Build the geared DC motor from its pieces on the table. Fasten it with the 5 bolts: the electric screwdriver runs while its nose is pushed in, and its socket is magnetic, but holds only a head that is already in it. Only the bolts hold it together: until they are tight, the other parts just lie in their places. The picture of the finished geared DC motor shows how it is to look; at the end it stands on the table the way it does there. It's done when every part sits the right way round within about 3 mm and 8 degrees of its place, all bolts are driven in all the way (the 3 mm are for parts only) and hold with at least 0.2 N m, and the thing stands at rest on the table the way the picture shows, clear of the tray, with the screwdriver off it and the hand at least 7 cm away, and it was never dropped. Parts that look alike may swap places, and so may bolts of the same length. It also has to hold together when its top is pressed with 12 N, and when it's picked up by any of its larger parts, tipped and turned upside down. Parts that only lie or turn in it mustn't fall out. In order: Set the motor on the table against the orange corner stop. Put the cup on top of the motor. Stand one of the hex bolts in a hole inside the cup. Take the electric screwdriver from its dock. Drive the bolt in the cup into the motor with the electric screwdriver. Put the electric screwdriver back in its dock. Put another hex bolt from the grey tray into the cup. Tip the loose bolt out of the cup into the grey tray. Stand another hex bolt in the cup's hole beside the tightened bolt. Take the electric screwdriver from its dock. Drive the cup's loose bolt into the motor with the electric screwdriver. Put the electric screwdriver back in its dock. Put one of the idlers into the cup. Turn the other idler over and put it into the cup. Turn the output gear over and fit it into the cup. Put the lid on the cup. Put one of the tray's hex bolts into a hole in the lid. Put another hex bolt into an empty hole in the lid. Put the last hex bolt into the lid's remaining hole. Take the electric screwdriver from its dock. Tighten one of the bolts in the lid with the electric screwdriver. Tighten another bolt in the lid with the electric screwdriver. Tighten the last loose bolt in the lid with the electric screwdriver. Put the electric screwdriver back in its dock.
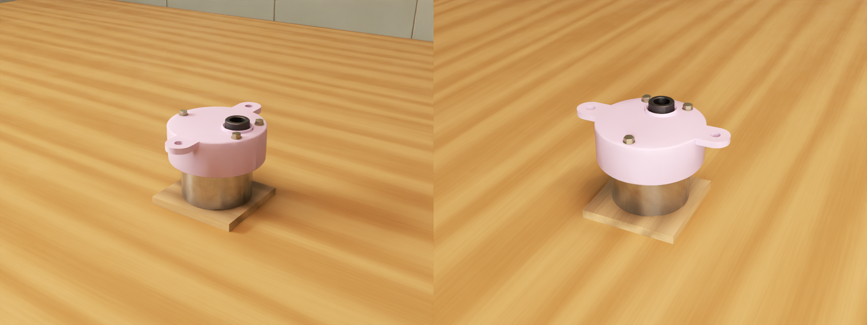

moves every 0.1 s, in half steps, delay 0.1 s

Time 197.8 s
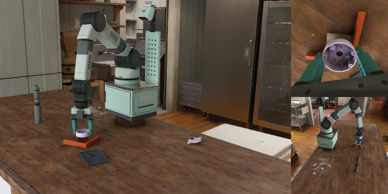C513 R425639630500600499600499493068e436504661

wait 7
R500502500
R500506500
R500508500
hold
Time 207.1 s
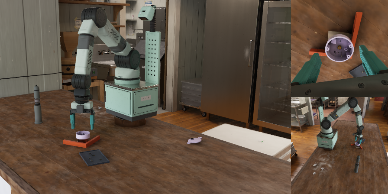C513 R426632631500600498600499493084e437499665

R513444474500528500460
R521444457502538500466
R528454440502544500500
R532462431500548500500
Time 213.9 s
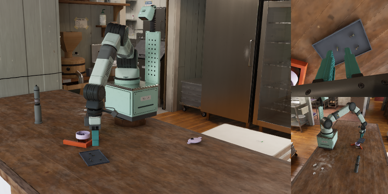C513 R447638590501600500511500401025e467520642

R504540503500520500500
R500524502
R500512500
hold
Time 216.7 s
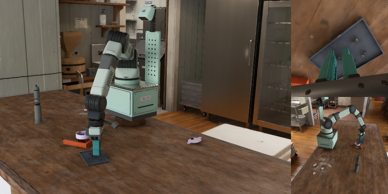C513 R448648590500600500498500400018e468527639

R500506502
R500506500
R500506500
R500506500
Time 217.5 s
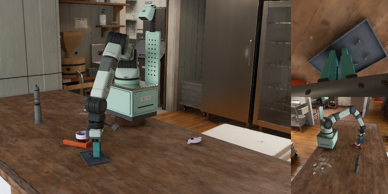C513 R448651591500600500499500400013e467528639

R500500500
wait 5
R500500500500500500496
hold
hold
R500500500500500500497
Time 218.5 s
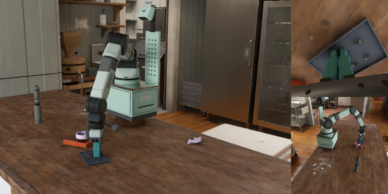C513 R448651591500600500499500400007e467528639

hold
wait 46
R500496500
R500490500
R495472505500504500500
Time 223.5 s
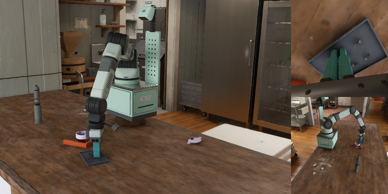C513 R448651591500600500499500400006e467528639

R488450510500510500500
R471438523501516496500
R454438537500520492500
R446448546499522477500
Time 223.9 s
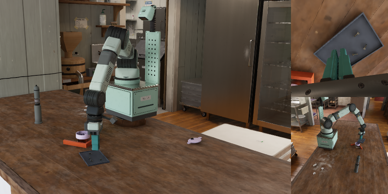C513 R446641593501600500493500400006e466520642

R454458546496520460500
R461466539492516447500
R465470534489516443500
R465474530485516442500
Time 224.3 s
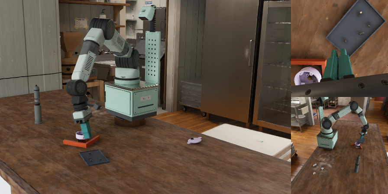C513 R436632603525597495479501402006e445512651

R468476528483514441500
R466476526481512441500
R466478526481512441500
R463482529481514443500
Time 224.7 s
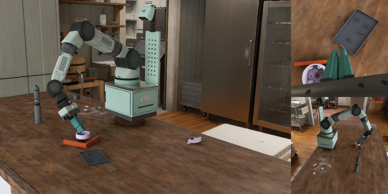C513 R430627608556581483470501405006e419517664

R461486533481516445500
R461500529481514453500
R462516525482514460500
R477526514488512471500
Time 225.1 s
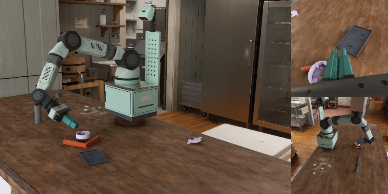C513 R421624615581546464459501409006e401532677

R490530508493508482500
R500522502
R500512500498502498500
R500504500
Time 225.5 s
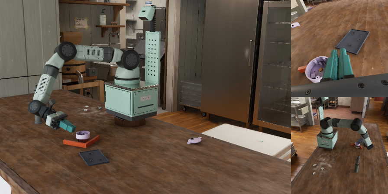C513 R418629617585532457454502411006e395544681

hold
hold
hold
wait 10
R504500503
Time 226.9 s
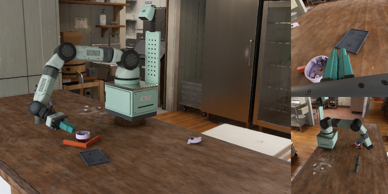C513 R418630617584531456454501411006e395545682

R507498506
R519494516
R533492527
R547492538
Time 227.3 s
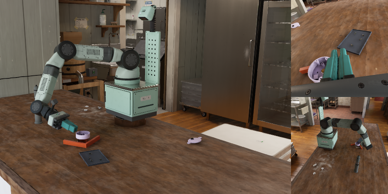C513 R420629619584531456454501411006e395543682

R554496544
R544508535
R526518522
R513522509
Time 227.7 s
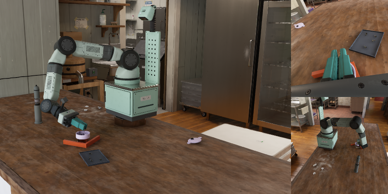C513 R430629627584531456453501412006e394537686

R504520503
R500514500
hold
R502502500
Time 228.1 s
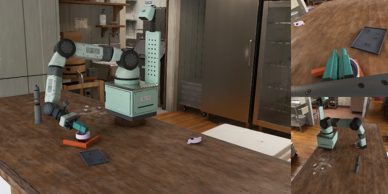C513 R431633628584531456454501411006e393540686

hold
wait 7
R500502502498500498500
R500502502496500497500
hold
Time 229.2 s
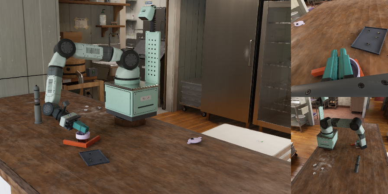C513 R431633628585531456454501411006e393541686

hold
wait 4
R500502500
R500504500
R500504500
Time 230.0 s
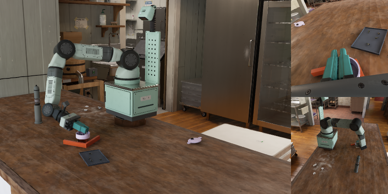C513 R431633628585530456454501411006e393542686

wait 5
R500500500500500500505
hold
hold
hold
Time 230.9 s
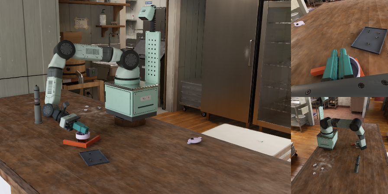C513 R431634628585530456454501411008e393542686

hold
hold
R500496500
R498488500
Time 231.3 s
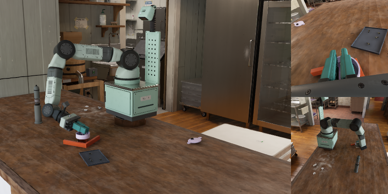C513 R431634628585530456454501411011e393542686

R495476497
R486474489
R474482478502500500500
R463490470
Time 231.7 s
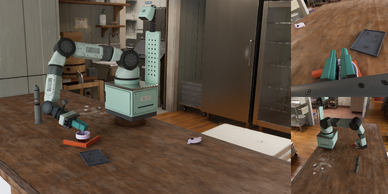C513 R430630627585530456454501411011e393539686

R459498469
R463504472502500502500
R468506475
R475504481
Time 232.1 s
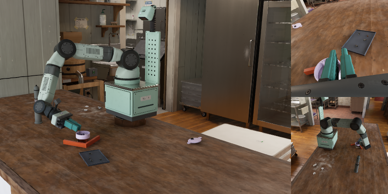C513 R422629621585531456454501411011e394542683

R480502486
R488500489
hold
hold
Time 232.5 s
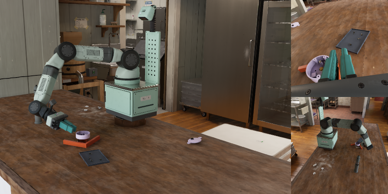C513 R418630618584531457454501411011e395544682

hold
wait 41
R500498500
R500494500
R500482502502500502540
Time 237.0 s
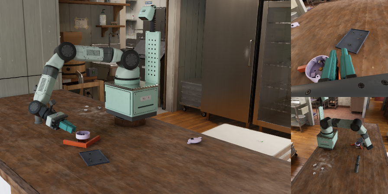C513 R418629617584531456454501411011e395544682

R498462508503504505540
R491446523506510511540
R482442549511514518500
R473446570514518521500
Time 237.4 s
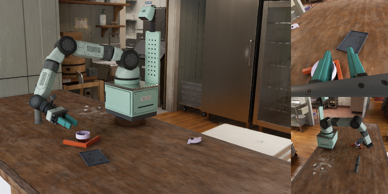C513 R417622620581536454451501413041e395534685

R471452582516520524500
R473456584516518524500
R472458586516518522500
R470460586518520520500
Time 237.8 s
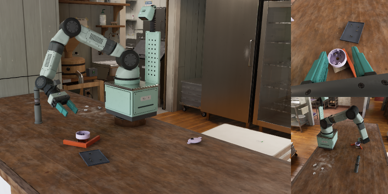C513 R411612636567553449439501421052e401511696

R467462589520520520500
R466464589520518520500
R460466588520518520500
R456468587521518519500
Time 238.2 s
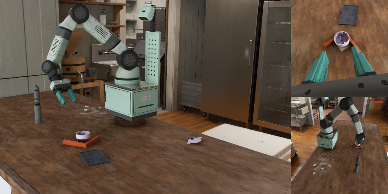C513 R405604654550569448428501431052e411493706

R448470585521520517500
R440470582521520517500
R433470576523520517500
R426470573525520515500
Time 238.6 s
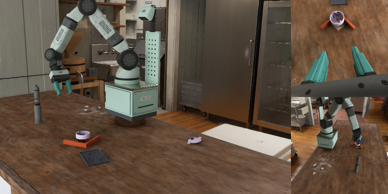C513 R394597672533582454418501442052e421483712

R423470568524518513500
R421468568524518513500
R419468567526520513500
R419474565526520513500
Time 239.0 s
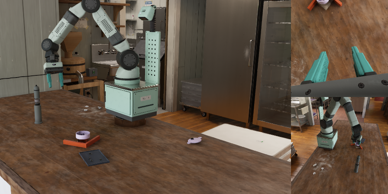C513 R378591687519592465411501454052e426480713

R417478565526520511500
R415480564526520511500
R418484563527520510500
R424492560525518507500
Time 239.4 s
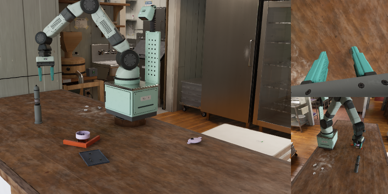C513 R363586700508597479406500467052e424481711

R433504556523516507500
R449516541519514506500
R471524523513510505500
R488524508
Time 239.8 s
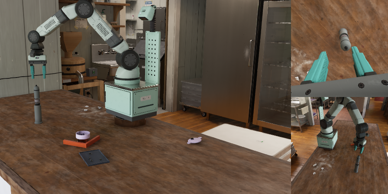C513 R347586713501600497402500480052e417487708

R497518504504502501500
hold
R500504498500500500500
R500500500
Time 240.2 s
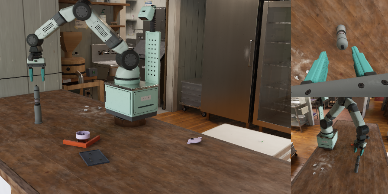C513 R346589714500600500402500482052e416489706

hold
hold
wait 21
R498504498
R498508498
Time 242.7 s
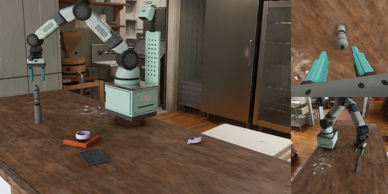C513 R346589714500600500402500482052e416489706

R493520494
R487536491
R489554492
R495568495
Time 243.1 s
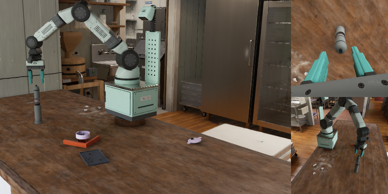C513 R344594712500600500402500482052e413491705

R498576498
R500574498
R500558498
R502540498
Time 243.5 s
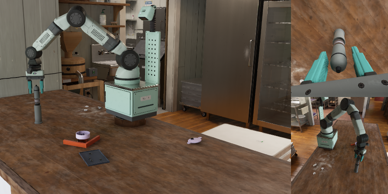C513 R344609712500600500402500482052e407498704

R502526500
R502512502
R500506502
hold
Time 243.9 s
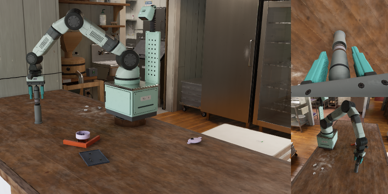C513 R344614712500600500402500482052e404501704

hold
R500500500500500500460
R500500500500500500460
R500500500500500500460
R500500500500500500460
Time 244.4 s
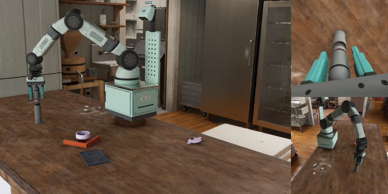C513 R344615712500600500402500482052e404502704

R500498500500500500466
hold
hold
hold
hold
hold
hold
hold
hold
hold
hold
hold
hold
hold
hold
hold
hold
hold
hold
hold
R500500500
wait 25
R500498500
R500492500
R498480500
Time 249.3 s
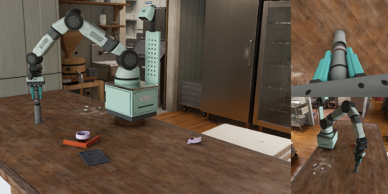C513 R344615712500600500402500482031e404502704

R498456500
R498432500
R498412498
R500402498
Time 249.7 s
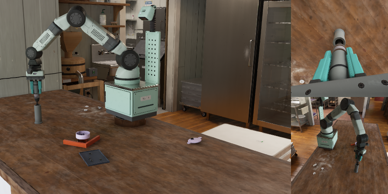C513 R344605712500600500402500482031e407498704

R500402498500498500500
R508410489500494500500
R529426467500486500500
R550452445500480500500
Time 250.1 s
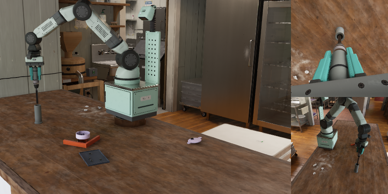C513 R344587711500600500402500480031e416489705

R563472431500476500500
R570482427500476500500
R572492429500476498500
R572496427500476498500
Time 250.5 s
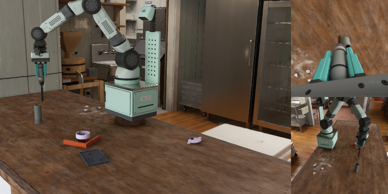C513 R359580696499600500407499463031e428481702

R574500427500476500500
R576500430500478500500
R575502432500478500500
R578506428500476498500
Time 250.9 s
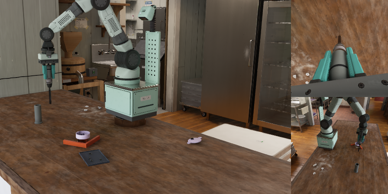C513 R374580681500600500415500448031e438476700

R574508436500476500500
R574508438498478500500
R572508435498478500500
R575508434500476498500
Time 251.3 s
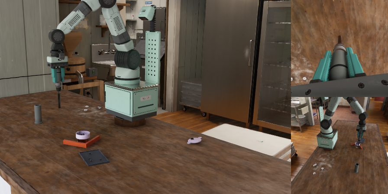C513 R388582668500600500423499436031e446474698

R573510433500478500500
R573512433500478500500
R575514434500478500500
R575516434500476498500
